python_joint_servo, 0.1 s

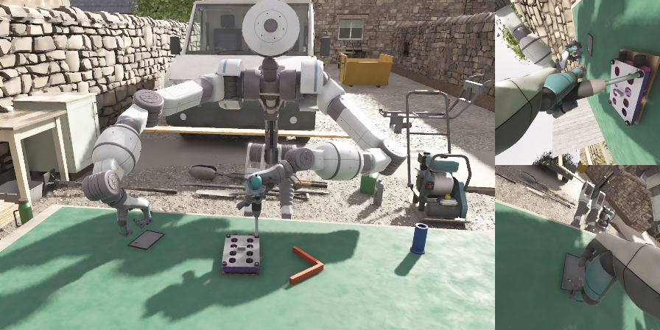R joints 114 33 -116 43 -50 101 32, 783 -400 47, -3 2 -100, -89 46 4, 16, tips 24 33 133, 26 84 135, 9 54 93. L joints 76 41 -60 110 39 -30 -51, 803 2 176, 90 -13 -41, 12 99 -3, 0, tips 85 -118 97, 30 -39 89, 7 -40 73. Torso joints 427. Base. Camera 1878 126 689, -94 -12 -33, -13 99 0
right.servo_j([1.982, 0.585, -2.027, 0.744, -0.868, 1.768, 0.554])
right.gripper.move(0.016)
right.move_thumb(0.024, 0.033, 0.133)
right.move_index(0.026, 0.084, 0.135)
right.move_middle(0.009, 0.054, 0.093)
left.servo_j([1.331, 0.713, -1.047, 1.923, 0.685, -0.522, -0.885])
left.gripper.move(0.000)
left.move_thumb(0.085, -0.118, 0.097)
left.move_index(0.030, -0.039, 0.089)
left.move_middle(0.007, -0.040, 0.073)
torso.move(0.427)
base.move(0.000, 0.000, 0.000)

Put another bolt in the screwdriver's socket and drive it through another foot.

right.servo_j([1.981, 0.583, -2.027, 0.740, -0.868, 1.770, 0.552])
right.move_index(0.026, 0.083, 0.135)
left.servo_j([1.316, 0.713, -1.042, 1.923, 0.668, -0.510, -0.883])
left.move_thumb(0.083, -0.118, 0.098)
left.move_index(0.031, -0.039, 0.083)
left.move_middle(0.007, -0.045, 0.071)
